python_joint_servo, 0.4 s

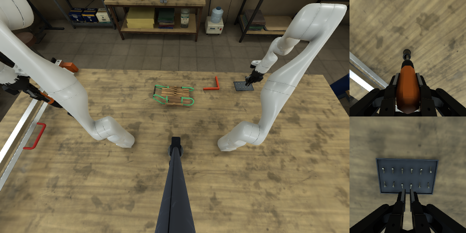R joints -19 45 13 88 -13 49 43, 534 -565 62, 0 0 -100, 10 -99 0, 9. L joints -27 24 57 93 -19 73 127, 225 721 272, -2 1 -100, -64 -77 0, 33. Camera -101 2 803, 41 1 -91, 3 -100 0
right.servo_j([-0.326, 0.791, 0.233, 1.531, -0.224, 0.848, 0.744])
right.gripper.move(0.009)
left.servo_j([-0.470, 0.415, 0.998, 1.629, -0.340, 1.280, 2.216])
left.gripper.move(0.033)

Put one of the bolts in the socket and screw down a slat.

left.servo_j([-0.301, 0.346, 1.010, 1.629, -0.303, 1.381, 2.067])
left.gripper.move(0.023)
